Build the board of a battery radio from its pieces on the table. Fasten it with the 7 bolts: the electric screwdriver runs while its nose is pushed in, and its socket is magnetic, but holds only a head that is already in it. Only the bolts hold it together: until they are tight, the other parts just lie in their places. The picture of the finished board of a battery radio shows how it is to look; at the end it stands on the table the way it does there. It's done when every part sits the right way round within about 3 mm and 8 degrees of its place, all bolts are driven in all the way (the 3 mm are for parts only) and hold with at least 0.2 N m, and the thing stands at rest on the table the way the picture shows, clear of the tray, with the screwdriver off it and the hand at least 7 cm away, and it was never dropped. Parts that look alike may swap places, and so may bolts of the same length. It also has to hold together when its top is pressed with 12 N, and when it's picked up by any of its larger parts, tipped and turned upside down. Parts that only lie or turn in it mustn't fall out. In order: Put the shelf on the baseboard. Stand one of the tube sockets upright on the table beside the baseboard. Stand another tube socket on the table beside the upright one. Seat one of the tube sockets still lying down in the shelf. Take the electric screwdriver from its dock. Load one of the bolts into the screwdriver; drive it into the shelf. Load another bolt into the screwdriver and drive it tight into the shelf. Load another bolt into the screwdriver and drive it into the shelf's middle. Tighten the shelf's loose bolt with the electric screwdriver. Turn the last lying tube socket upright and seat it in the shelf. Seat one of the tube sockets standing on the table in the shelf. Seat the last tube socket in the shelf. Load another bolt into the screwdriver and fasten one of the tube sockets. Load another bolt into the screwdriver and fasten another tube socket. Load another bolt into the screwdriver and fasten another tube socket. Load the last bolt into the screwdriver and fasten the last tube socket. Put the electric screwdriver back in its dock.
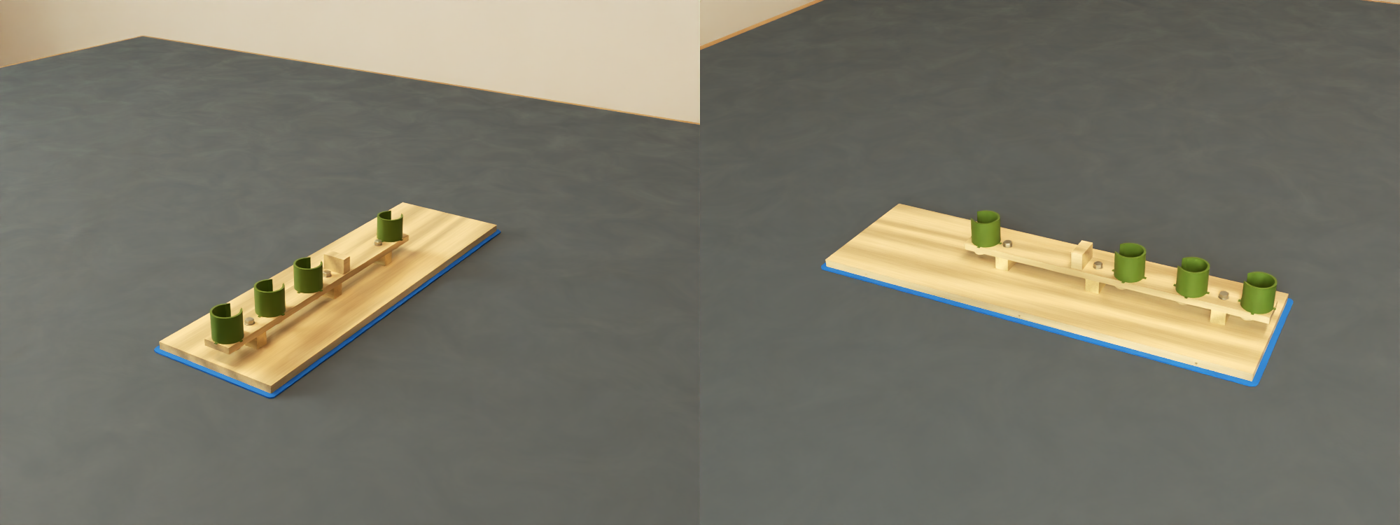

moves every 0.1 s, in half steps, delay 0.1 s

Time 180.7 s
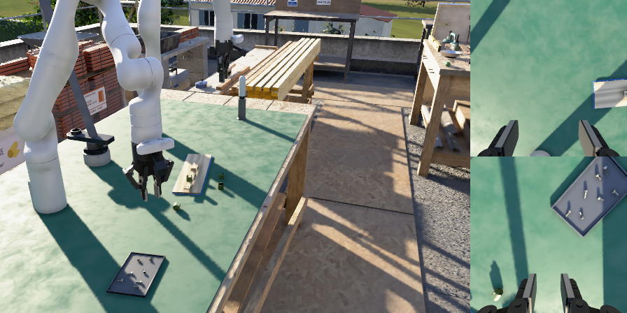C525 R446639486501600501415501447026e406513536 L492606672499600498490498400063e419501684

L530498601500466500500
L527502602502466501500
L525502603503466499500
L525500603501466498500
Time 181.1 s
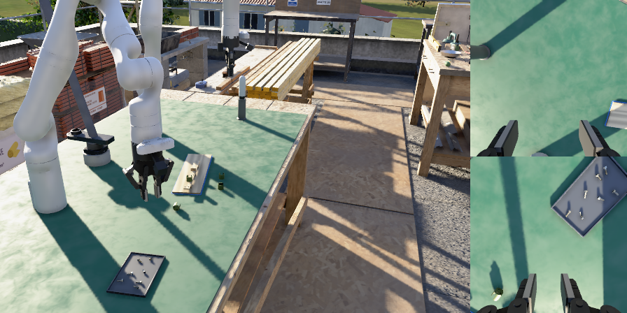C525 R446639486501600501415501447026e406513536 L498606693499600498516498401063e425501685

L527500602500466500504
L527502602500466500500
L527504602500466500500
L529508602501466498497e565518509
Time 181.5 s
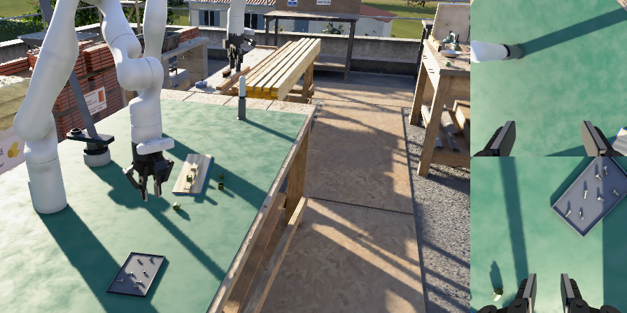C525 R446639486501600501415501447026e406513536 L503606715500600498541498409067e436504687

L528516598502466501500
L526518587502470501500
L522518573501474498500
L516516554501482498500
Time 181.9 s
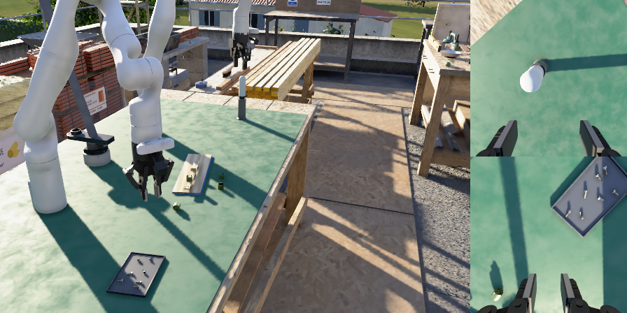C525 R446639486501600501415501447026e406513536 L509609735500600498561499420064e449509690

L511512535501488498500
L505506516
hold
L501500498500500500500
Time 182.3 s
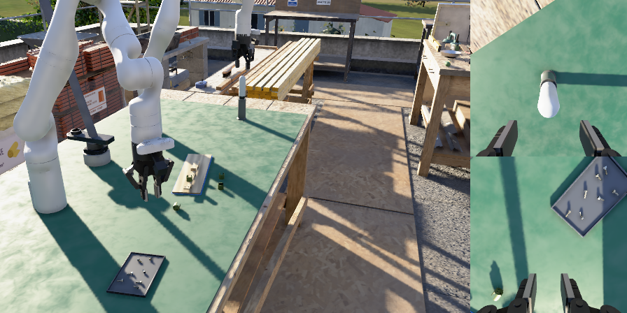C525 R446639486501600501415501447026e407513536 L510611742501600498567498425064e453510692

hold
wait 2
L500500500
hold
hold
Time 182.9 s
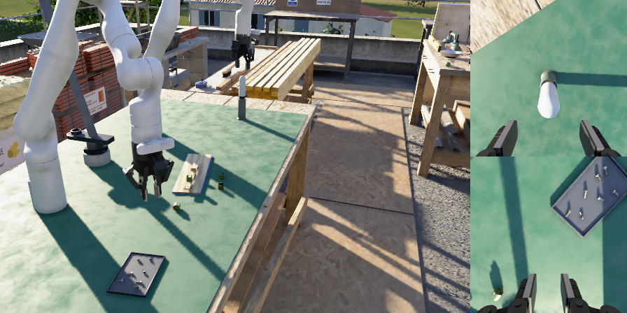C525 R446639486501600501415501447026e407513536 L511611742501600498567498426064e453510692

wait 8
L500508500
L500518500
L500530500
L502540501
L502548501
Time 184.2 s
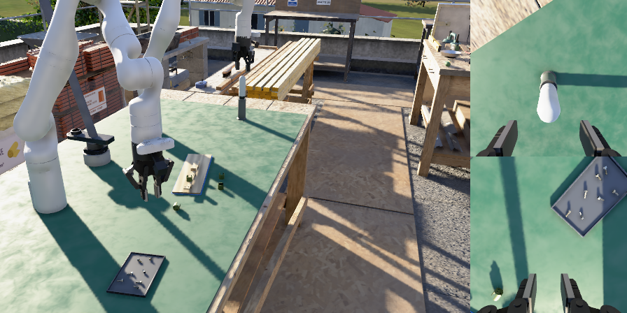C525 R446639486501600501415501447026e407513536 L511616742501600498567498426064e455511693

L501550498
L500548500
L500544500
L499538502
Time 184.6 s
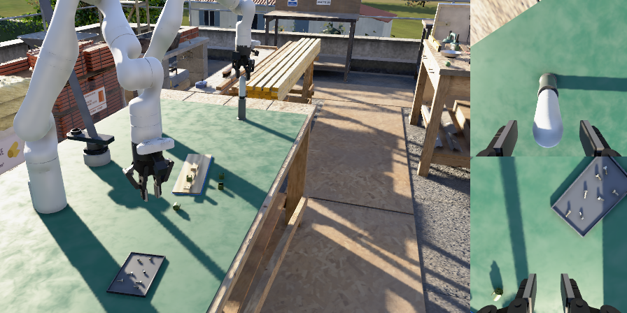C525 R446639486501600501415501447026e407513536 L511626742501600498567498425064e459513694

L499530502
L501522503
L500514500
L500506500
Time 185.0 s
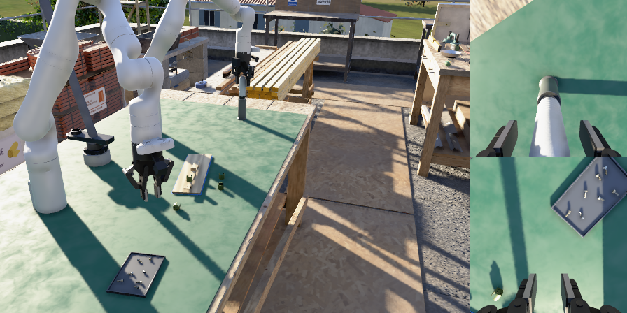C525 R446639486501600501415501447026e407513536 L511633742501600498567498426064e461515694

L500502500
L501500498500500500460
L501500498500500500460
L500500500500500500460
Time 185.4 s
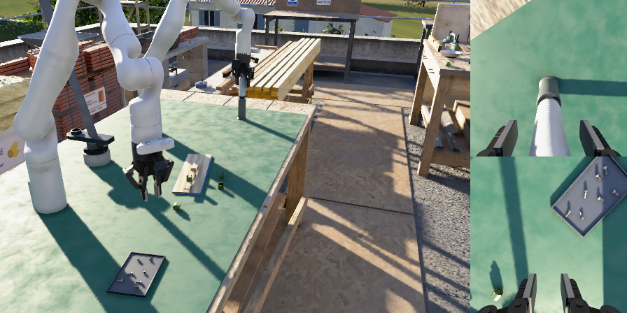C525 R446639486501600501415501447026e407513536 L511633742501600498567498426059e461515694

L500500500500500500460
L500500500500500500468
hold
hold
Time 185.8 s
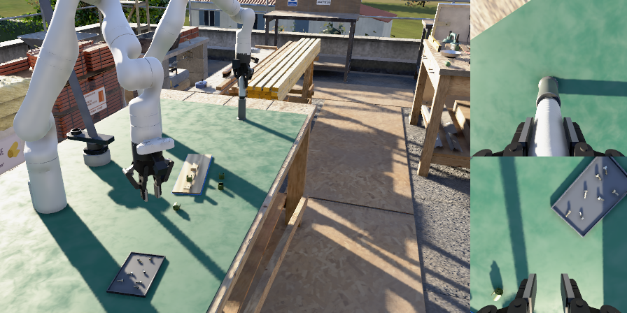C525 R446639486501600501415501447026e407513536 L511633742501600498567498426032e461515694

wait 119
R499502496500496500500
R495504490502490501495
R492508478503480503500
R490510467503468503489
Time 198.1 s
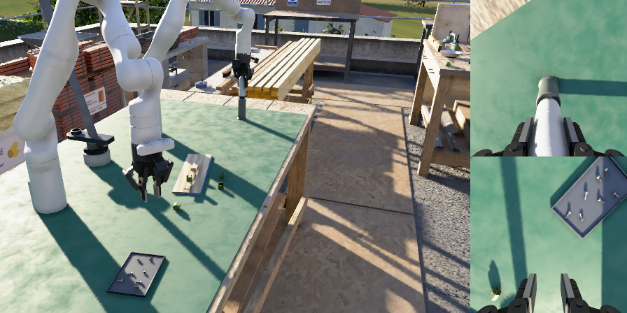C525 R446639485500600502418501442022e408513533 L511633742501600498567498426032e461515694

R485514457505458504500
R482516448507450504496e503506429
R480520445506446506500e495506414
R482518441504444506500e487506411
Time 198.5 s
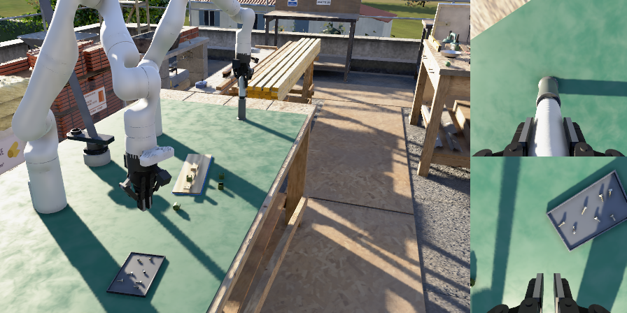C525 R442643475495600505441501419011e409515519 L511633742501600498567498426032e461515694

R483518444504444508500e494510424
R482520441502446507500
R482522446502448507500
R480522445502448507503
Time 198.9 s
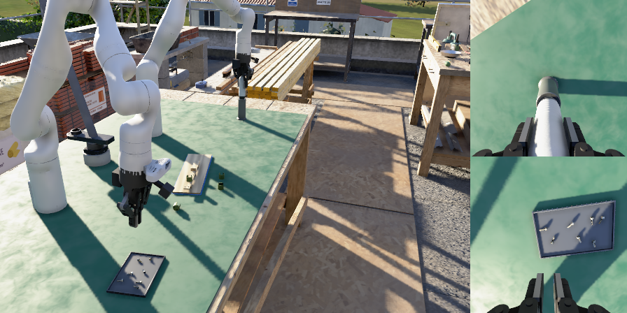C525 R438647463488599504479501402010e409518506 L511633742501600498567498426032e461515694

R485524451500452506500
R487530458498460506497
R491532472499472504500
R492532480499484502500
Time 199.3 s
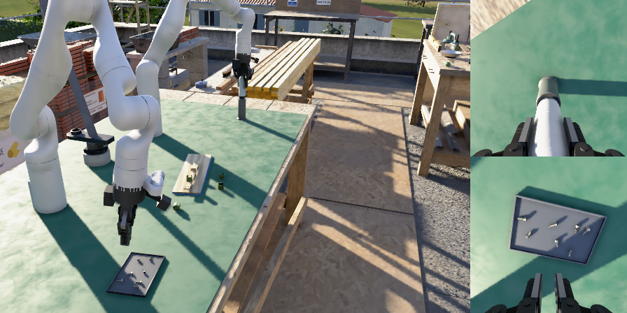C525 R435652453483598499512501401008e412522499 L511633742501600498567498426032e461515694

R497528491499492502500
R499520497
R500512500
hold
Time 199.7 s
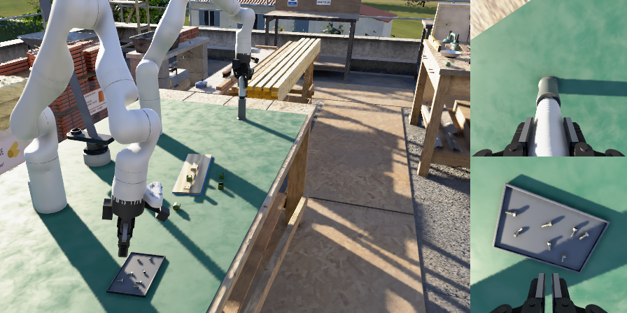C525 R434658451482598498517501401007e414524497 L511633742501600498567498426032e461515694

hold
hold
hold
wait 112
R500506500
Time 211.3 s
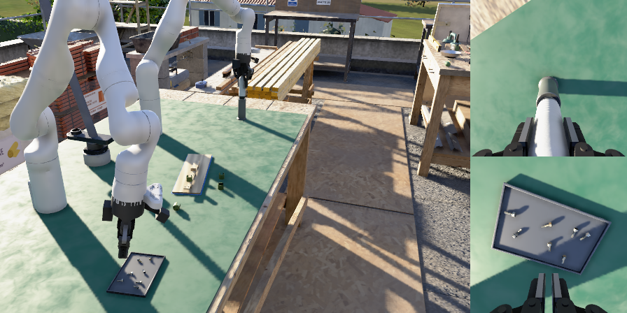C525 R434658451482598498517501401007e414524497 L511633742501600498567498426032e461515694

R502514501
R502526501
R503530499
R503534499
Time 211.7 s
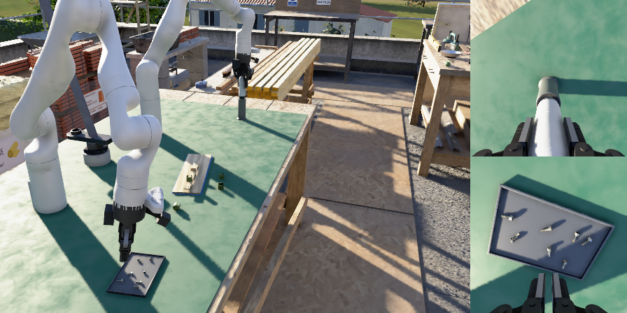C525 R434663451481598498517501401007e416527495 L511633742501600498567498426032e461515694

R504530499
R502524501
R502516501
hold
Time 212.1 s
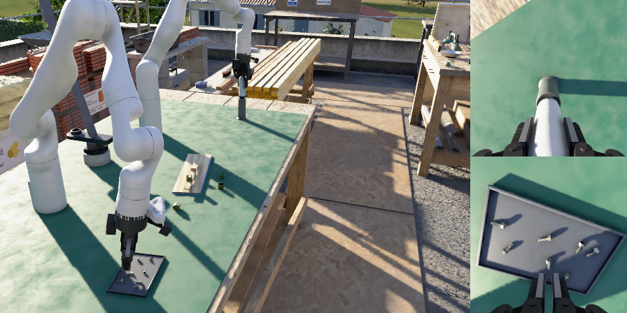C525 R435668451482598498517501401007e419530494 L511633742501600498567498426032e461515694

hold
hold
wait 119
R498504499
R496508499
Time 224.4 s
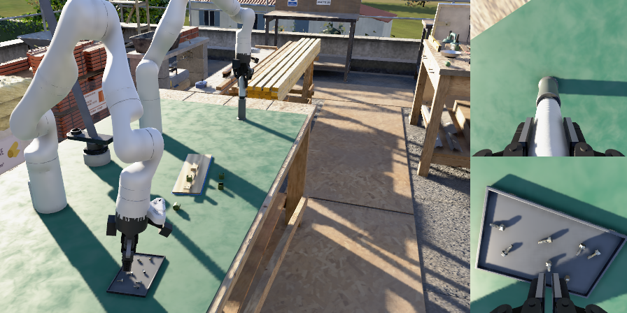C525 R435668451482598498517501401007e419530493 L511633742501600498567498426032e461515694

R496510499
R498510499
R498510499
R498510499
